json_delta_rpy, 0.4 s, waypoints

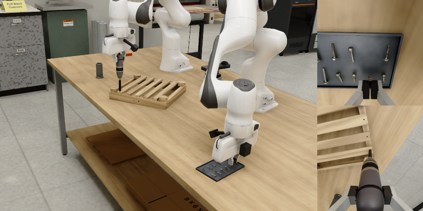R 593 -2 219, 0 -1 -100, 91 41 -1, 35. L 518 742 28, 0 -2 -100, -98 -18 0, 2. Camera 1286 1488 658, -49 -79 -38, -86 52 3

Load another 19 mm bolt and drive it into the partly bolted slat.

{"right": {"position": {"x": 0.1, "y": -1.2, "z": -3.8}, "rotation": {"roll": 0.4, "pitch": -0.1, "yaw": -0.1}, "grip": 0.00}, "left": {"position": {"x": -7.6, "y": -65.2, "z": 42.3}, "rotation": {"roll": -13.2, "pitch": 0.7, "yaw": -2.3}, "grip": 0.00}}
